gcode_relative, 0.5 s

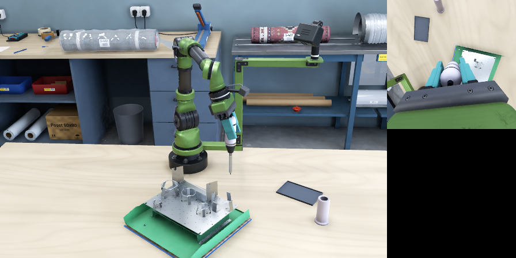R 327 207 316, 8 32 -94, 98 -22 1, 38. Camera 1553 246 907, -90 -13 -42, -12 99 -4

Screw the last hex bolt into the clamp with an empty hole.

G91 G1 X40.4 Y-96.8 Z-3.0 A0.2 B0.3 C-16.1 S28.3
